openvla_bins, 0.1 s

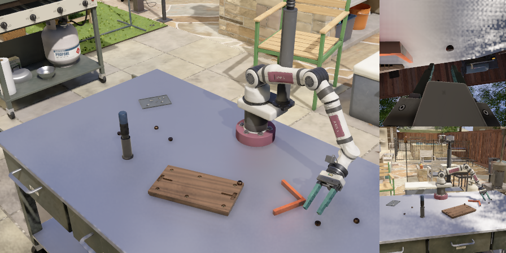R 409 271 1557, -60 74 -31, 62 18 -76, 44. Camera 1114, -3 -85 -52

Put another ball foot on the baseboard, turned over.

133 134 128 132 112 134 141
